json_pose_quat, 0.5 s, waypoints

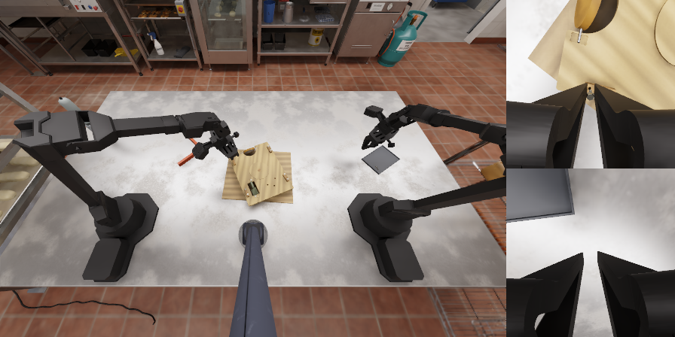R 351 -477 832, 7 19 -98, -50 86 13, 12. L 305 88 840, 9 -17 -98, -84 -54 2, 6. Head 0 60. Camera -93 0 1412, 50 0 -87, 0 -100 0
{"right": {"position": [0.351, -0.477, 0.832], "rotation": [0.060, -0.256, 0.961, 0.082], "gripper": 0.012}, "left": {"position": [0.305, 0.088, 0.840], "rotation": [0.055, 0.873, -0.477, 0.080], "gripper": 0.006}, "head": [0.001, 1.046]}

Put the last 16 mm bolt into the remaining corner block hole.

{"right": {"position": [0.297, -0.541, 0.812], "rotation": [0.005, -0.111, 0.994, 0.009]}, "left": {"gripper": 0.000}}
